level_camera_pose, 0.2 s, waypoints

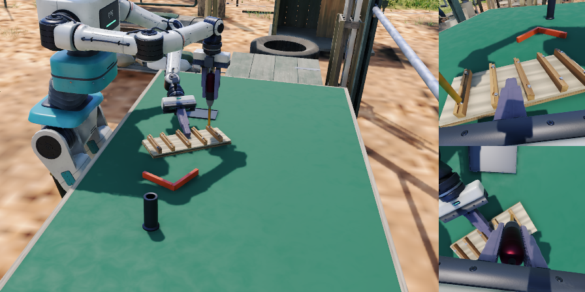R 5 670 1660, 1 100 1, 97 -1 -24, 33. L -74 808 1605, 30 45 -84, -94 0 -34, 0. Base. Camera 1598, 3 47 88, 100 -6 0
R501668665501600501597499476033 L481702651530545416406500466000 B500500500

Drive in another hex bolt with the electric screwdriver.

R501669665500600501597500476000 L481705652530547417406500466000
